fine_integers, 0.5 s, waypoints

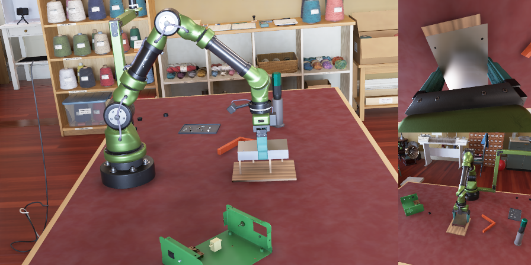R 424 9 68, 1 0 -100, 4 100 0, 91. Camera 380 -1506 680, -9 94 -34, 99 7 -8
42389,850,6832,612,31329,-72,9098

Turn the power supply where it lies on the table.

42401,850,6700,608,31353,-48,9400
